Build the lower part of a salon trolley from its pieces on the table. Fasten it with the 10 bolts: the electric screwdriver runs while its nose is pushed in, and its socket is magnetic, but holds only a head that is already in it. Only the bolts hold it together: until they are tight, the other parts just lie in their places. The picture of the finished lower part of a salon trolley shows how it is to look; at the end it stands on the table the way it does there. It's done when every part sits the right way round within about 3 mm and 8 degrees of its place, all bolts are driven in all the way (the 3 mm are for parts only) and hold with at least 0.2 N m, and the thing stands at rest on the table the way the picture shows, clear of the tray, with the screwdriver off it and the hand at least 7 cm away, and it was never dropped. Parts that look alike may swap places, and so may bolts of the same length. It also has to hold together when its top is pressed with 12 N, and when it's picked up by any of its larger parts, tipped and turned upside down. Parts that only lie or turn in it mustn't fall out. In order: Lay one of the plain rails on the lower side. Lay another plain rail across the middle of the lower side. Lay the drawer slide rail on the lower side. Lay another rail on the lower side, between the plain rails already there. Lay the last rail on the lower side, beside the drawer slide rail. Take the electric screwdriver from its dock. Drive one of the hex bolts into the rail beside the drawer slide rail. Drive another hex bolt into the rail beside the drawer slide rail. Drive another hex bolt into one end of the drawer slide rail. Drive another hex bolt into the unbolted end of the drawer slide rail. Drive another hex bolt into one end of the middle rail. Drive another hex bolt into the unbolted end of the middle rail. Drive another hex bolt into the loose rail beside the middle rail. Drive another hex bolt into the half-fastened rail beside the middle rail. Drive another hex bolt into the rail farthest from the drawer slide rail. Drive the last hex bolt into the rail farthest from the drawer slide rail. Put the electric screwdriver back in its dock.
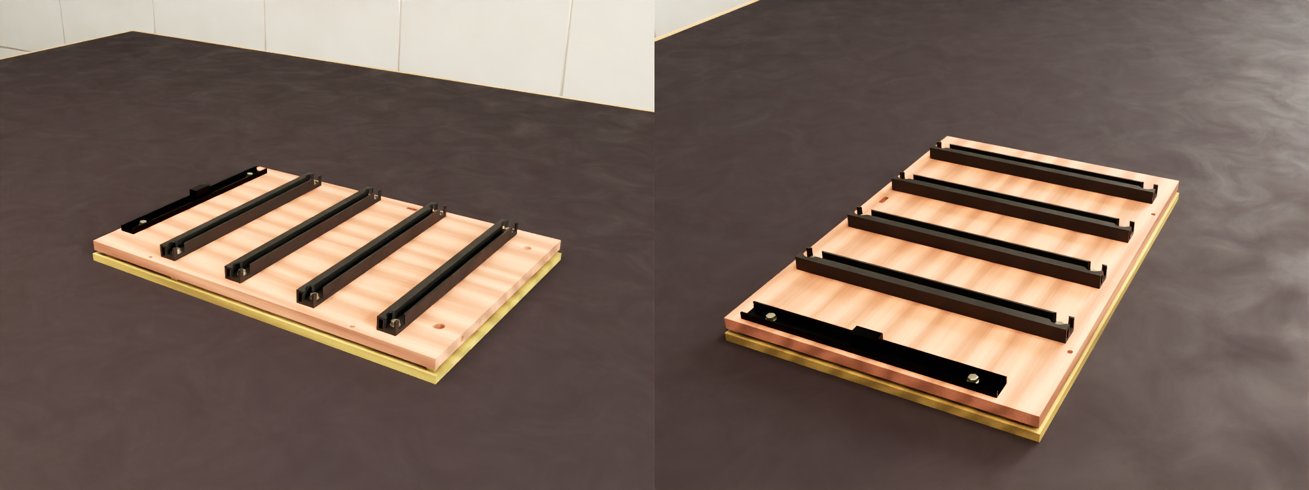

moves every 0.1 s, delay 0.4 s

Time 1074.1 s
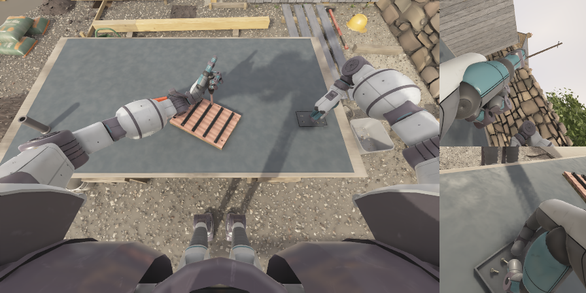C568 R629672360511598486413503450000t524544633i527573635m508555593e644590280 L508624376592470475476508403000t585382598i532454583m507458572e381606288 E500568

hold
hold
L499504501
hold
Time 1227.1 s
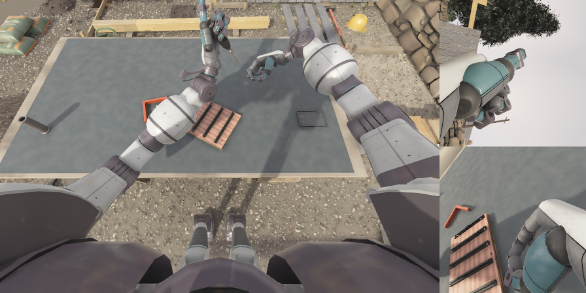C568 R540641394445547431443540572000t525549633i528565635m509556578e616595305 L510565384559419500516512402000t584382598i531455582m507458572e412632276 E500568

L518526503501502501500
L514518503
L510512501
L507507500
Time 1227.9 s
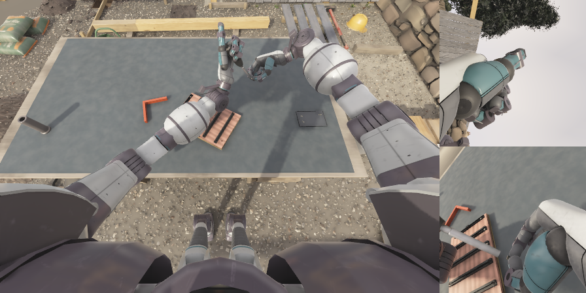C568 R540641394445547431443540572000t525549633i528565635m509556578e616595305 L524586386559420494511515402000t584382598i531455582m507458572e422632282 E500568

hold
hold
hold
hold
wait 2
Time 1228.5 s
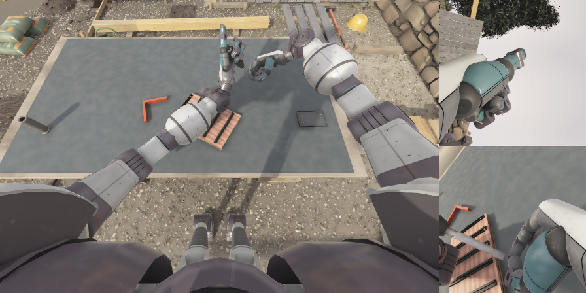C568 R540641394445547431443540572000t525549633i528565635m509556578e616595305 L525587386559420494511515402000t584382598i531455582m507458572e423632282 E500568

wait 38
L500500501
L501501502
L503501502
L502501500
L501501499
L501501500500500500500
hold
L501500500
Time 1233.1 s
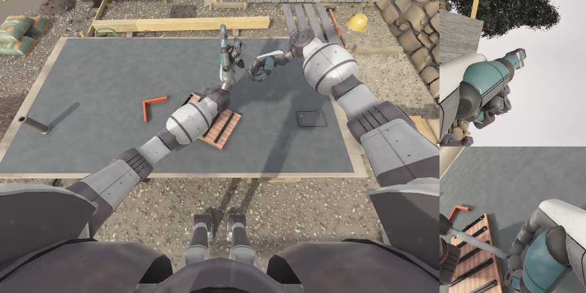C568 R540641394445547431443540572000t525549633i528565635m509556578e616595305 L526587387559420494511515402000t584382598i531455582m507458572e423632283 E500568

hold
L501500500
L501500500
hold
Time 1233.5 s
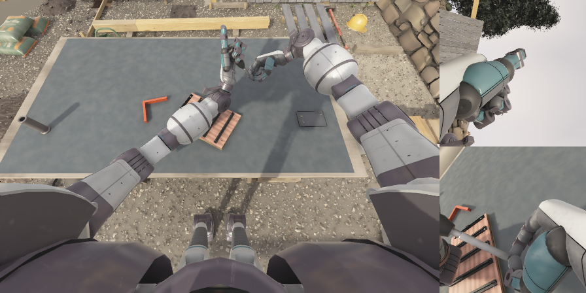C568 R540641394445547431443540572000t525549633i528565635m509556578e616595305 L526588387559420494511515402000t584382598i531455582m507458572e424632283 E500568

hold
hold
hold
hold
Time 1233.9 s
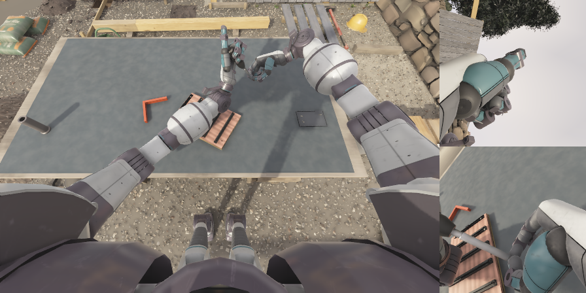C568 R541642394445547431443540572000t525549633i528565635m509556578e616595305 L526588387559420494511515402000t584382598i531455582m507458572e424632283 E500568

R500499500 L499499499
L499498499
L498496499
L497495500
L496495500
Rt500504497 L496495500
Rt500503499i501497499 L497495499
hold
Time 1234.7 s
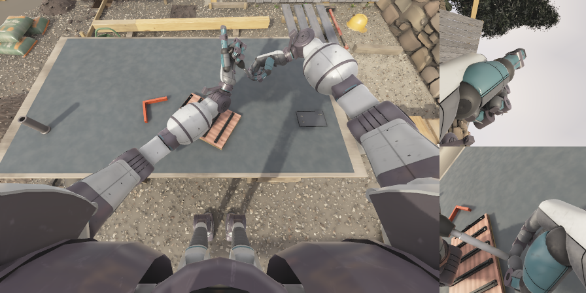C568 R540641394445547431443540572000t525549633i528565635m509556578e616595305 L525588387559420494511515402000t584382598i531455582m507458572e423632283 E500568

Ri500497499
Rt500504498i500497499 L500499500
Rm500500501
Ri500498499m500499501
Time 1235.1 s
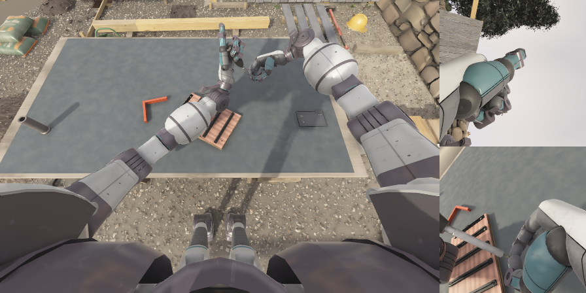C568 R541641394445547431443540572000t525550633i529564635m509556578e617595305 L524586386559420494511515402000t584382598i531455582m507458572e422632282 E500568

Rt500503498m500499502
Rm500499503
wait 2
Rt500504498
hold
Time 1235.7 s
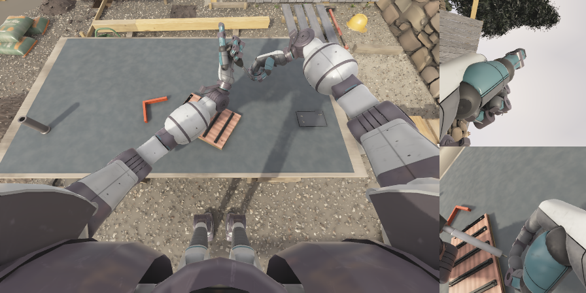C568 R541641394445547431443540572000t524550633i528564635m509555581e616595305 L524586387559420494511515402000t584382598i531455582m507458572e422632282 E500568

hold
hold
hold
hold
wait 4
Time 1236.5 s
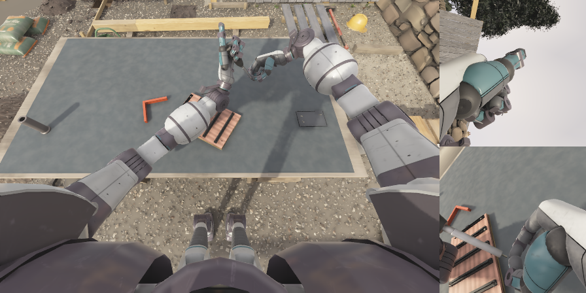C568 R541641394445547431443540572000t524550633i528564635m509555582e616595305 L524586387559420494511515402000t584382598i531455582m507458572e422632282 E500568

hold
hold
hold
hold
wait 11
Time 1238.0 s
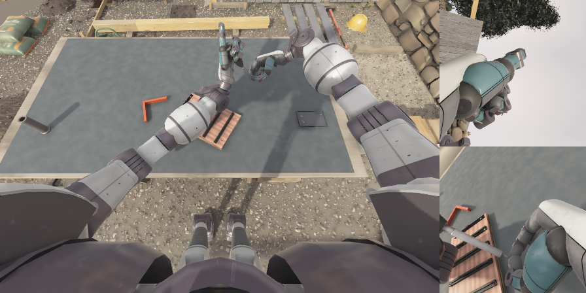C568 R541641394445547431443540572000t524550633i528564635m509555582e616595305 L524586387559420494511515402000t584382598i531455582m507458572e422632282 E500568

hold
hold
hold
hold
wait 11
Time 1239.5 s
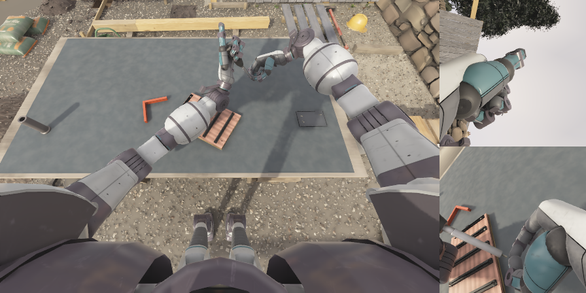C568 R541641394445547431443540572000t524550633i528564635m509555582e616595305 L524586387559420494511515402000t584382598i531455582m507458572e422632282 E500568

hold
hold
hold
hold
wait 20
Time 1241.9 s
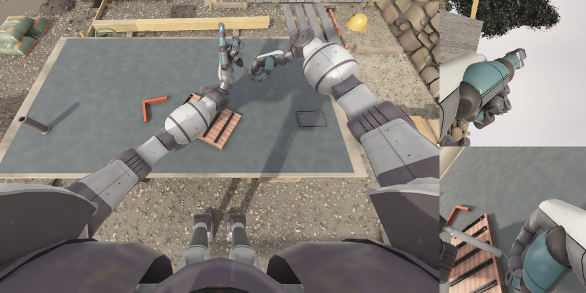C568 R541641394445547431443540572000t524550633i528564635m509555582e616595305 L524586387559420494511515402000t584382598i531455582m507458572e422632282 E500568

hold
hold
hold
hold
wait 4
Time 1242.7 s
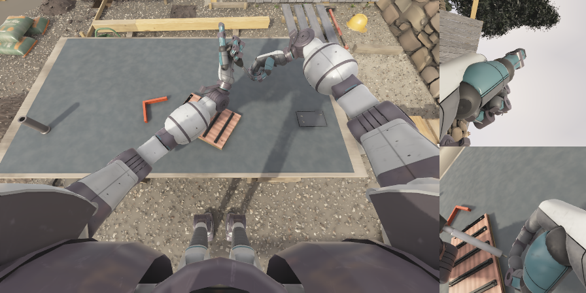C568 R541641394445547431443540572000t524550633i528564635m509555582e616595305 L524586387559420494511515402000t584382598i531455582m507458572e422632282 E500568

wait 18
R501499502 L500498500
R503497504 L499497500
R508494507500499500500t500501499i500500499m500500502 L498496499500500501500
R512493508501498500500t500497499i499505500m500501505 L497496497500500502500
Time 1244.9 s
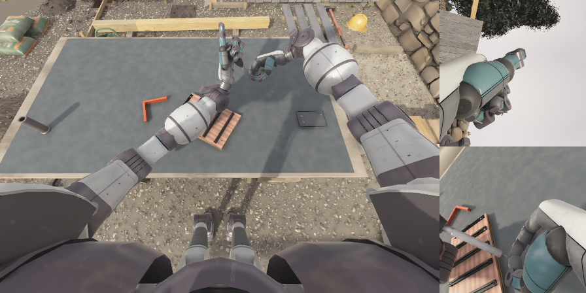C568 R541641394445547431443540572000t524550633i528564635m509555582e616595305 L524586387559420494511515402000t584382598i531455582m507458572e422632282 E500568

R515493506503495501500t500494500i499508501m500500506 L497498496500501503500
R517495501505492502500i499508501 L497500495500501505500
R518496496508488503500t500496501m500500503 L498502495499501506500
R519499490509486503500m500500503 L499504494499501507500
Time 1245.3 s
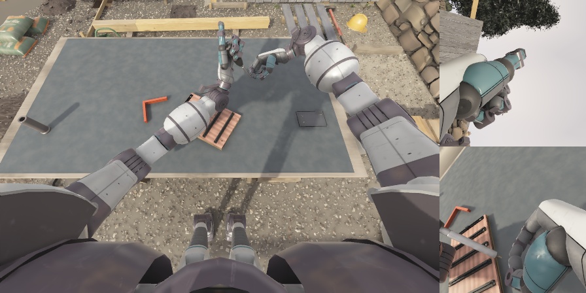C568 R544639397446547430442539571000t524550633i528565634m509555584e615593307 L523585386560420494511515402000t584382598i531455582m507458572e421632282 E500568

R519501487509485503500 L499504494499501507500
R519502487509484503500m500500502 L499504494499501508500
R518503488509484503500m500500502 L499505494500502508500
R517503488509484503500 L499507494500502508500
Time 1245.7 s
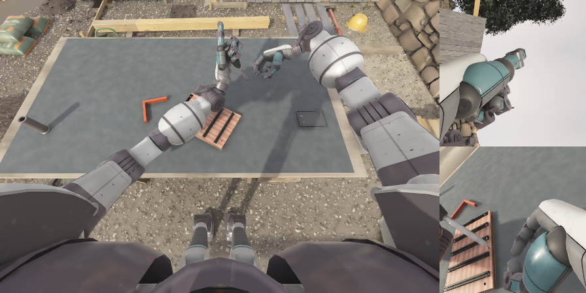C568 R550638396453551428432531566000t524544633i527573635m509555589e615592309 L523586384565424495508514401000t584382598i531455582m507458572e416631281 E500568

R518504487509484503500 L499507494499501507500
R519504487509484503500e504494501 L500506493499501507500
R520505487509484503500 L500507493500502508500
R520504487509484503500 L499507494500502508500
